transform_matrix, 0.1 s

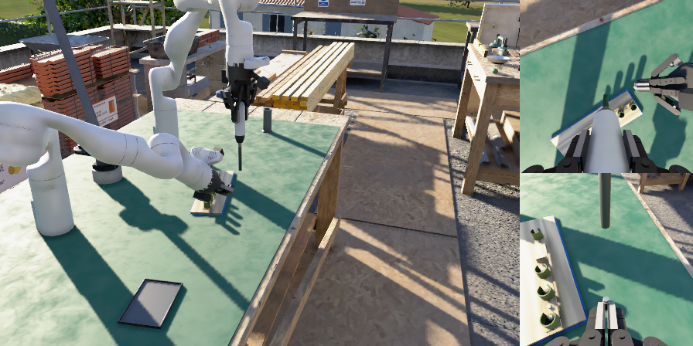R 503 -147 105, 13 76 -63, 99 -17 0, 2. L 519 -51 310, 1 -2 -100, -34 -94 1, 32. Camera 958 -1223 702, -28 86 -42, 95 31 1
right matrix: 0.106 0.985 0.135 0.503 0.625 -0.171 0.762 -0.147 0.774 0.003 -0.634 0.105; gripper: 0.002
left matrix: 0.939 -0.343 0.005 0.519 -0.342 -0.939 -0.015 -0.051 0.010 0.013 -1.000 0.310; gripper: 0.032

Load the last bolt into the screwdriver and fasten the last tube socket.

right matrix: 0.086 0.984 0.158 0.506 0.451 -0.180 0.874 -0.118 0.889 -0.004 -0.459 0.108; gripper: 0.001
left matrix: 0.939 -0.343 0.004 0.519 -0.343 -0.939 -0.014 -0.051 0.008 0.012 -1.000 0.311; gripper: 0.000
